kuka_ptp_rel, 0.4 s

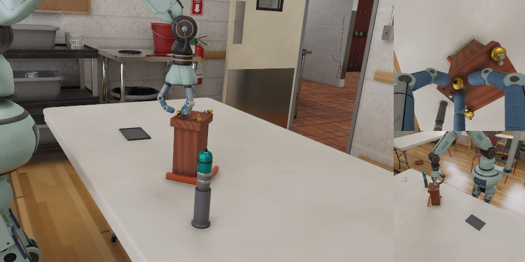R joints 25 37 94 2 46 3, 489 -230 202, 0 0 -100, 87 -50 0, 32, tips 0 -24 133, 21 12 133, -20 12 133. Torso joints 321. Base. Camera -50 -1214 494, 50 81 -29, 86 -51 6

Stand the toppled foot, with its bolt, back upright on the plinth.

PTP_REL {A1 -0.02, A2 0.50, A3 0.11, A4 0.03, A5 -0.62, A6 -0.02}
GRIP(32.2)
